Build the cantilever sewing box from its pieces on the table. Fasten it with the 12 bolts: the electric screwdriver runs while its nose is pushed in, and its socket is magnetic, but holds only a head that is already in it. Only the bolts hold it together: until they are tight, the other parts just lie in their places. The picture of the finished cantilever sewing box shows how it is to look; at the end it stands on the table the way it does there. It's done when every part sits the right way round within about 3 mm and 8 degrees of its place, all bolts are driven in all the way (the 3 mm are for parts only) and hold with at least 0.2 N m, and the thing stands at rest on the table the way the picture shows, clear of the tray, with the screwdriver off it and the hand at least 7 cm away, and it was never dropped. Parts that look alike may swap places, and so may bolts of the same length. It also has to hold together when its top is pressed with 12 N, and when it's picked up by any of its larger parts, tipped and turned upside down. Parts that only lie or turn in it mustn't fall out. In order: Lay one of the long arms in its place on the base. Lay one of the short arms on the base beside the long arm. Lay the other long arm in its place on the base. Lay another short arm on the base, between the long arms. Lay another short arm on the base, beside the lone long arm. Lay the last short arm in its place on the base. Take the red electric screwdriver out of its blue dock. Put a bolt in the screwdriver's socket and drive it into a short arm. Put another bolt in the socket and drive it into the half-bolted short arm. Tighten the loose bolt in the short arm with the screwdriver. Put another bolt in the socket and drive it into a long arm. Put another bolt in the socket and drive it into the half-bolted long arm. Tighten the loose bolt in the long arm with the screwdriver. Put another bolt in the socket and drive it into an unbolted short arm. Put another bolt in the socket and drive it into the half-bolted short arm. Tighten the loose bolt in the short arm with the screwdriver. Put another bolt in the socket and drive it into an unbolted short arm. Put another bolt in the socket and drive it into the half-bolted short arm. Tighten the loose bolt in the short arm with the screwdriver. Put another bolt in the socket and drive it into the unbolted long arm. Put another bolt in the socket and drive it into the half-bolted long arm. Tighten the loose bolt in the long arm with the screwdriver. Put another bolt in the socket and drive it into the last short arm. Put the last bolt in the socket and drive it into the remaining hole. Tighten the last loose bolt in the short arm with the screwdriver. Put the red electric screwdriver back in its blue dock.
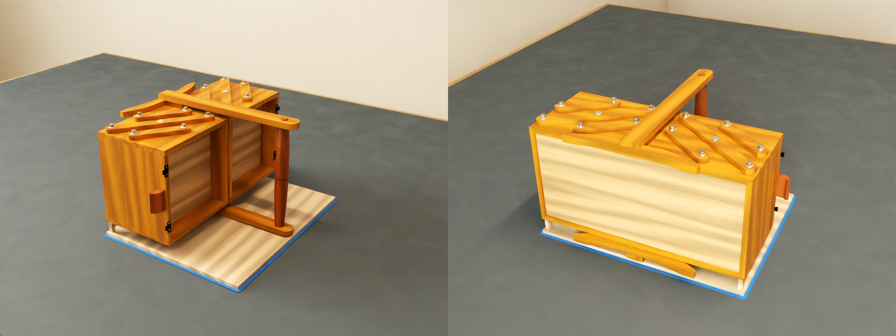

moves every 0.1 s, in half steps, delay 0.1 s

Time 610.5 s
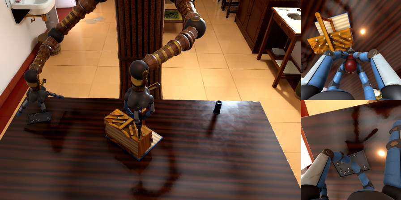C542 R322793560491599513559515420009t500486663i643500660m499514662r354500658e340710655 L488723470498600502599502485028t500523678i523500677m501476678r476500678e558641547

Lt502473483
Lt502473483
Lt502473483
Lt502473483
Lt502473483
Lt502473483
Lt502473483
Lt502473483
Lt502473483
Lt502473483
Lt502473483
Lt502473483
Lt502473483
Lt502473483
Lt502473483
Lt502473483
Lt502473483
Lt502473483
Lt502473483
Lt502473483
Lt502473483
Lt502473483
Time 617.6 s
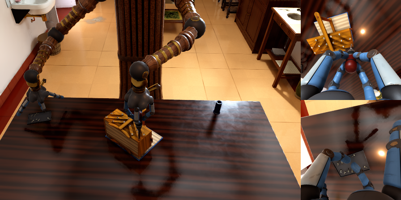C542 R322793560491599513559515420009t500486663i643500660m499514662r354500658e340709655 L488724469498600502599502485028t500523678i523500677m501476678r476500678e557642547

Lt502473483
Lt502473483
Lt502473483
Lt502473483
Lt502473483
Lt502473483
Lt502473483
Lt502473483
Lt502473483
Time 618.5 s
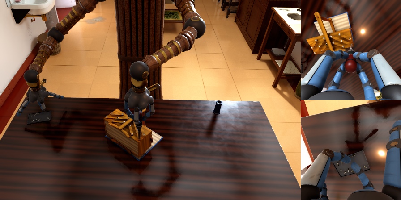C542 R323793560491599513559515420009t500486663i643500660m499514662r354500658e340709655 L488724470498600502599502485028t500523678i523500677m501476678r476500678e557642547

Lt502473483
Lt502473483
Lt502473483
Lt502473483
Lt502473483
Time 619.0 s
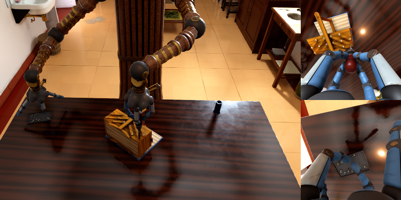C542 R323793560491599513559515420009t500486663i643500660m499514662r354500658e340709655 L488724470498600502599502485028t500523678i523500677m501476678r476500678e557642547

Lt502473483
Lt502473483
Lt502473483
Lt502473483
Lt502473483
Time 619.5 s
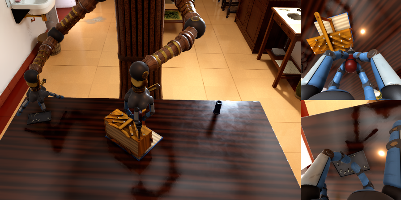C542 R323793560491599513559515420009t500486663i643500660m499514662r354500658e340709655 L488724470498600502599502485028t500523678i523500677m501476678r476500678e557642547

Lt502473483
Lt502473483
Lt502473483
Lt502473483
Lt502473483
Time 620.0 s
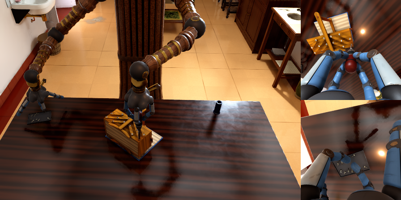C542 R323793560491599513559515420009t500486663i643500660m499514662r354500658e340709655 L488724470498600502599502485028t500523678i523500677m501476678r476500678e557642547

Lt502473483
Lt502473483
Lt502473483
Lt502473483
Lt502473483
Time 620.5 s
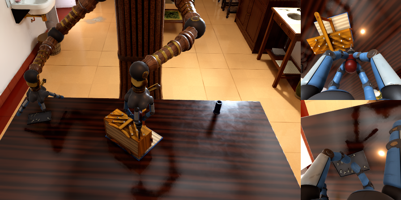C542 R323793560491599513559515420009t500486663i643500660m499514662r354500658e340709655 L488724470498600502599502485028t500523678i523500677m501476678r476500678e557642547

Lt502473483
Lt502473483
L502500504t502473483
L502496504t502473483
L503492503t502473483
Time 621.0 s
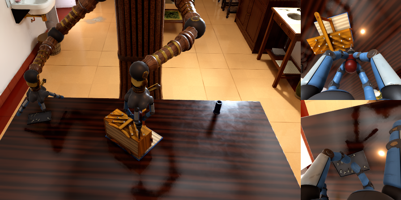C542 R323793560491599513559515420009t500486663i643500660m499514662r354500658e340709655 L488724470498600502599502485028t500523678i523500677m501476678r476500678e557641547

L503488503t502473482m500543468
L503484503t502473482
L502480504t502473482
Lt502473483
L503492503t502473483
